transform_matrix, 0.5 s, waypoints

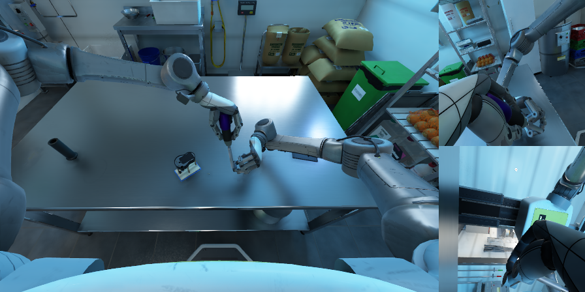R 435 -53 117, -39 88 -29, -88 -25 41, 0, tips 19 46 122, 19 56 124, 7 47 77, -11 44 69. L 485 -24 251, -31 -11 -94, -16 98 -6, 20, tips 16 -33 133, 27 -70 135, 7 -68 134, -12 -46 60. Base. Head 0 52. Camera 132 0 652, 61 0 -79, 0 -100 0
right matrix: -0.285 -0.877 -0.387 0.435 -0.412 -0.253 0.875 -0.053 -0.865 0.409 -0.289 0.117; gripper: 0.000; thumb: 0.019 0.046 0.122; index: 0.019 0.056 0.124; middle: 0.007 0.047 0.077; ring: -0.011 0.044 0.069
left matrix: -0.936 -0.165 -0.310 0.485 -0.137 0.984 -0.111 -0.024 0.324 -0.062 -0.944 0.251; gripper: 0.020; thumb: 0.016 -0.033 0.133; index: 0.027 -0.070 0.135; middle: 0.007 -0.068 0.134; ring: -0.012 -0.046 0.060
base: 0.000 0.000 0.000
head: 0.000 0.908

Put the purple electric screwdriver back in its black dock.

right matrix: -0.194 -0.902 -0.385 0.435 -0.422 -0.277 0.863 -0.050 -0.885 0.330 -0.327 0.116; thumb: 0.020 0.060 0.116; index: 0.023 0.043 0.116; middle: 0.007 0.047 0.074; ring: -0.011 0.044 0.066
left matrix: -0.936 -0.165 -0.310 0.490 -0.137 0.984 -0.111 -0.020 0.324 -0.062 -0.944 0.263; gripper: 0.005; thumb: 0.013 -0.069 0.117; index: 0.023 -0.051 0.128; middle: 0.007 -0.052 0.125
